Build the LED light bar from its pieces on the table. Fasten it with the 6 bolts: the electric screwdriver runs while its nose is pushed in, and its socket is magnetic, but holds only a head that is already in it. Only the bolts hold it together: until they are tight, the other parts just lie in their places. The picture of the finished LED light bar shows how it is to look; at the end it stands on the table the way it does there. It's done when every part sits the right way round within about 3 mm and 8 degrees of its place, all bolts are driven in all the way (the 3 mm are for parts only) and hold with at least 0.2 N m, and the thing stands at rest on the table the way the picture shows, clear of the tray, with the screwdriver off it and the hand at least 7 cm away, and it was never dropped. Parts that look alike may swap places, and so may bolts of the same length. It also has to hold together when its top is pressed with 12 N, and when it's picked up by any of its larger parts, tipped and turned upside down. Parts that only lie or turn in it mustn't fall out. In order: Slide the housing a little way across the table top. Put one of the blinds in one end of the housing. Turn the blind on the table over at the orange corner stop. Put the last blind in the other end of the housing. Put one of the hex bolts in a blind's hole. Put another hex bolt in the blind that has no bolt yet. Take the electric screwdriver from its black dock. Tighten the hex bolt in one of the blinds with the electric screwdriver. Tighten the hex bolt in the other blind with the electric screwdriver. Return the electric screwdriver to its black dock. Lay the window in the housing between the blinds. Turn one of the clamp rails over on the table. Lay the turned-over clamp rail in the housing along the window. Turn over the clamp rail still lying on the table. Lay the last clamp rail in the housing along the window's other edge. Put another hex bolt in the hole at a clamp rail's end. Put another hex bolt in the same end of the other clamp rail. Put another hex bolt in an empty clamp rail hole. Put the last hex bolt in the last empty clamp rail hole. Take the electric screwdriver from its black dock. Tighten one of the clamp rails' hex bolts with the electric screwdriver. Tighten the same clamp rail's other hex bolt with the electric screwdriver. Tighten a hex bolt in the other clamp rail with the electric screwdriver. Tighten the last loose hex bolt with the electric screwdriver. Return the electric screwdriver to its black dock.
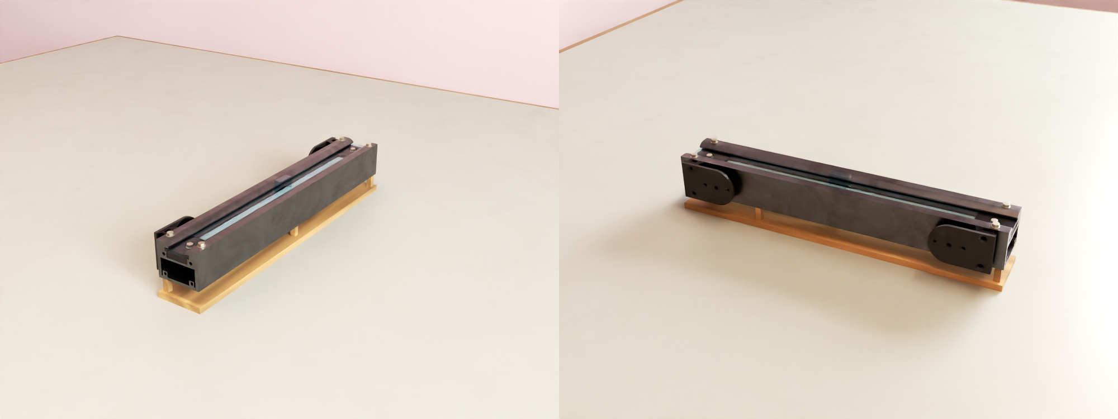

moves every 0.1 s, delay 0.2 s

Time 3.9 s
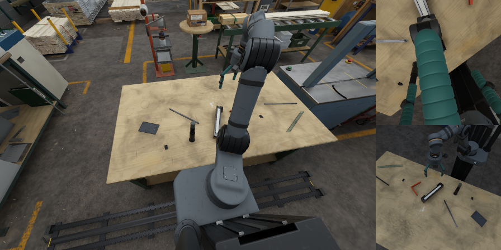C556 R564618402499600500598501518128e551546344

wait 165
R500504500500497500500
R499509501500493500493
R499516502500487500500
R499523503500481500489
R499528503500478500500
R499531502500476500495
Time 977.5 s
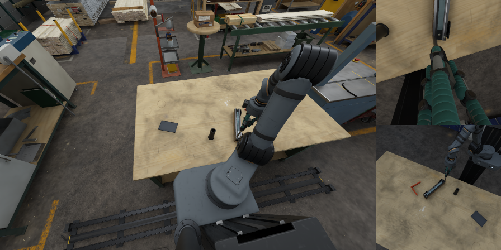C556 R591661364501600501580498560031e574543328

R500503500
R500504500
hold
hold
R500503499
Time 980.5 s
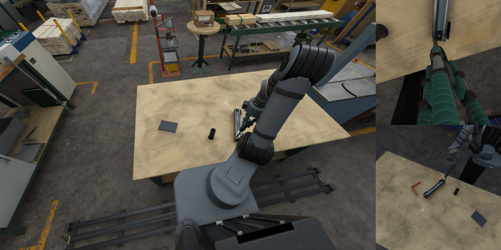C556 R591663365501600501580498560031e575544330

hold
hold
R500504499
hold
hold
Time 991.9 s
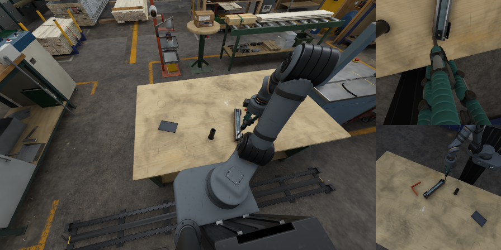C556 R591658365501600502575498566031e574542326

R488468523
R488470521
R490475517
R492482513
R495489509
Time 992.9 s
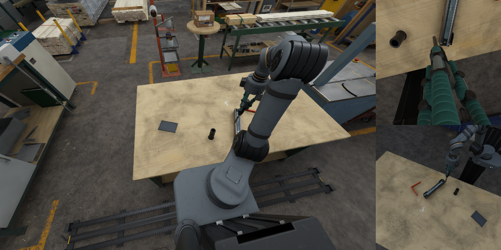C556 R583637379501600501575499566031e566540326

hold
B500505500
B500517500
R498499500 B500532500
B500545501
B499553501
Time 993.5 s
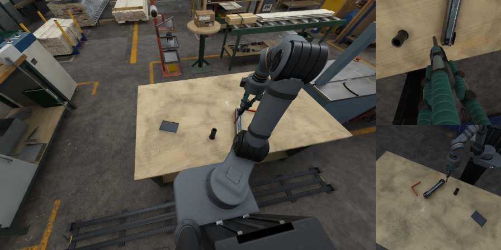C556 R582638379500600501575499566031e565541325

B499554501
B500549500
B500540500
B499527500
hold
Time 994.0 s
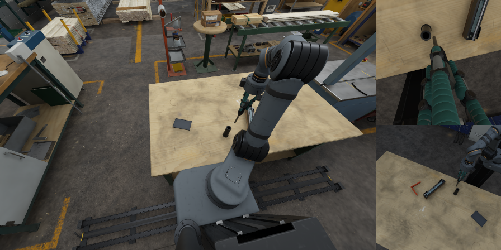C556 R583637379501600502575498566031e569540326

R503499499500500501500
hold
hold
hold
hold
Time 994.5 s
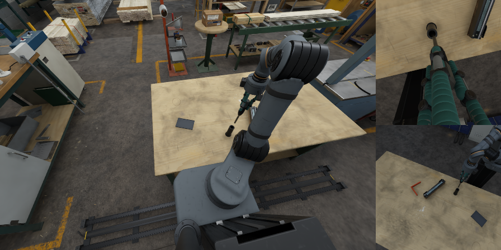C556 R582638379500600501575499566031e565540326

hold
hold
hold
hold
hold
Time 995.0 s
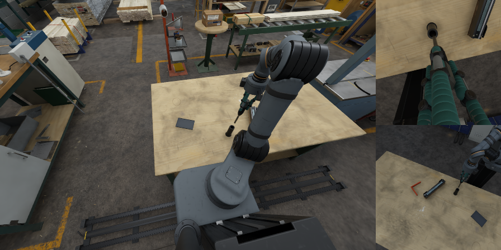C556 R582637379500600501575499566031e566540326

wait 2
R500501500
R499505500
R499510499
R498514500
R498515500
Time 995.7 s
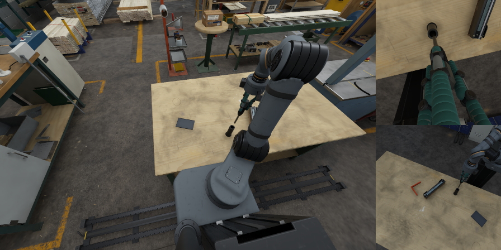C556 R583638379500600501575499566031e566541326

R498513500
R499509499
R499503499
hold
hold
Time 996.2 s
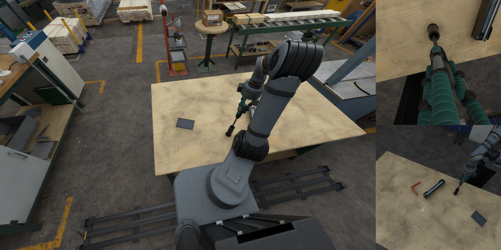C556 R582646379500600501575499566031e567542329

hold
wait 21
R500500500
R500503499
R500506499
R500508499
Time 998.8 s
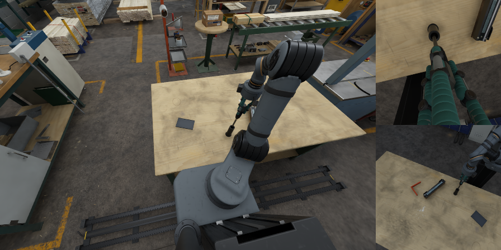C556 R582646379500600501575499566031e567542329

R500510499
R500512499
R500515500
R500521501
R499526500
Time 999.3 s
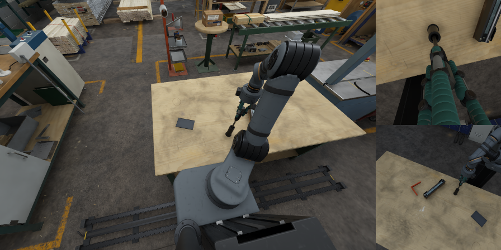C556 R582653379500600501575499566031e568543332

R499528499
R499527499
R499525499
R500522499
R500516500
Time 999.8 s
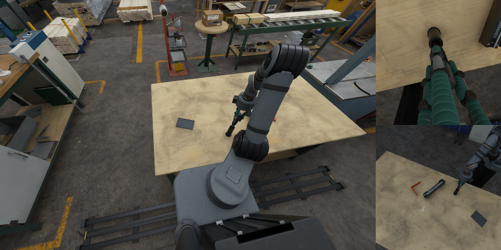C556 R581666379501600501575499566031e570548340

R500510499
R500506499
R500505500500500500519
hold
R500500500
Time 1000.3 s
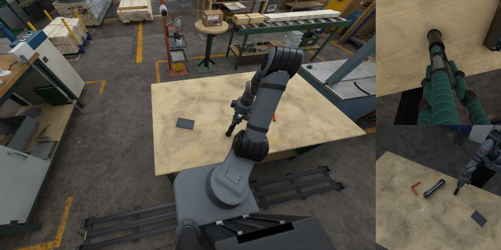C556 R582675379501600502576498566032e571552346

hold
hold
hold
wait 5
R500495500
R500487500
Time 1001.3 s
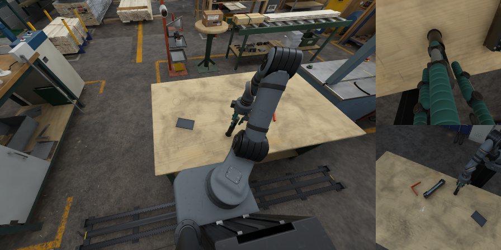C556 R582675379501600501576499565050e572552346

R500475500
R501463500
R501456500
R501455500
R500462500
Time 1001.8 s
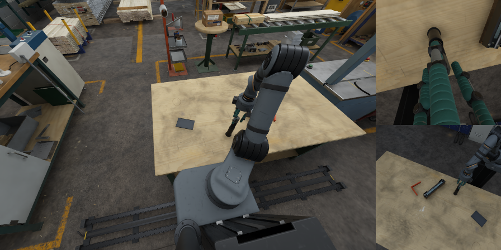C556 R582665379501600502575498566050e570547339

R500474500
R500486500
hold
R500499500
hold
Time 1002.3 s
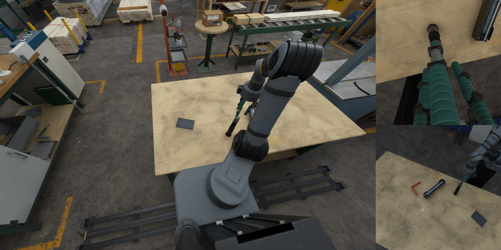C556 R582648379501600502575498566050e567542330

hold
hold
hold
hold
hold
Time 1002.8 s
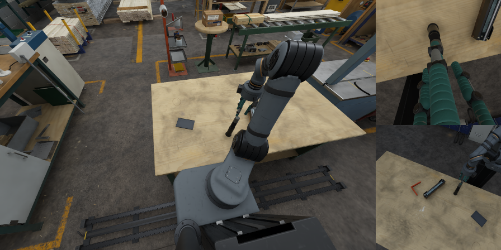C556 R582647379500600501575499566050e567542330

hold
hold
hold
hold
hold
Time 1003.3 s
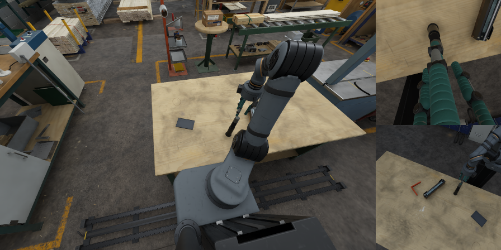C556 R582647379500600501575499566050e567542330

done
